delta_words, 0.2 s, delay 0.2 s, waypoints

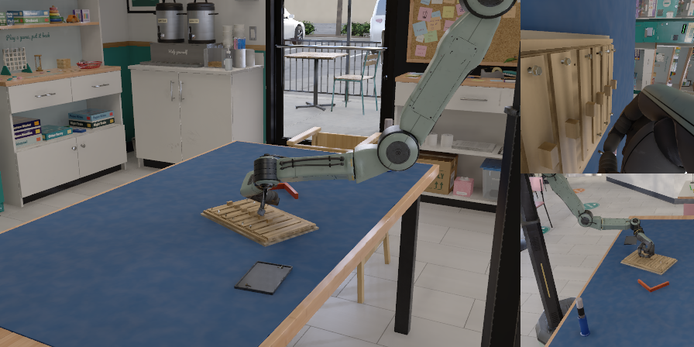R 25 582 1685, 49 61 62, -79 1 62, 0, tips 22 46 128, 25 66 130, 8 53 84, -13 49 75. Base. Camera 637, 0 28 96, 100 1 0

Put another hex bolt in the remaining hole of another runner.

R right 4 down 16 away 35 tipaway 5 ccw 6 tipright 2t500502499i500498500m500500501r500500500 B500500500
